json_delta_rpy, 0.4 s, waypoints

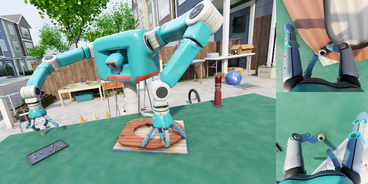R 536 -239 40, 0 0 -100, -86 -50 0, 38, tips 0 -26 111, 94 0 110, 0 25 111, -96 0 109. L 338 430 33, -1 0 -100, -70 -71 0, 35, tips 0 24 122, 86 0 117, 0 -24 123, -89 0 115. Base. Camera 791 682 382, -76 -60 -25, -59 80 -12

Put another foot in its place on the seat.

{"right": {"position": {"x": 0.1, "y": 0.0, "z": 0.0}, "thumb": {"thumb_x": 0.0, "thumb_y": 0.3, "thumb_z": -0.6}, "index": {"index_x": 2.5, "index_y": 0.0, "index_z": -2.5}, "middle": {"middle_x": 0.0, "middle_y": 0.1, "middle_z": -0.1}, "ring": {"ring_x": -0.1, "ring_y": 0.0, "ring_z": 0.2}}, "left": {"position": {"x": -1.5, "y": -0.8, "z": 9.3}, "rotation": {"roll": 0.1, "pitch": 0.1, "yaw": 0.0}, "grip": 0.34, "thumb": {"thumb_x": 0.0, "thumb_y": 7.0, "thumb_z": 2.0}, "index": {"index_x": 8.6, "index_y": 0.0, "index_z": -6.4}, "middle": {"middle_x": 0.0, "middle_y": -1.3, "middle_z": -0.1}, "ring": {"ring_x": -7.0, "ring_y": 0.0, "ring_z": -5.9}}}
